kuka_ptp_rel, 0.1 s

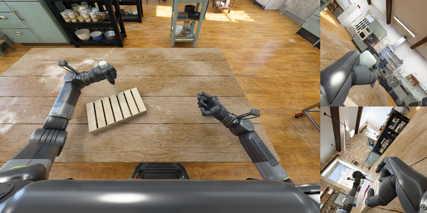R joints -11 39 -2 112 140 -42 -2, 374 -170 925, -6 98 21, 100 6 0, 30, tips 16 16 107, 16 78 107, 6 44 74, -10 40 66, -21 39 59. L joints 39 37 -18 68 139 -82 2, 493 211 988, -50 -86 10, -86 48 -15, 0, tips 35 -63 103, 20 -37 69, 6 -35 69, -9 -31 64, -21 -30 62. Torso joints 251. Base. Head 0 53. Camera 102 0 1326, 53 0 -85, 0 -100 0

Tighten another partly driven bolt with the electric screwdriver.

R: GRIP(29.4)
L: PTP_REL {A1 -0.04, A2 -0.06, A3 0.00, A4 -0.14, A5 -0.03, A6 -0.08, A7 -0.13}
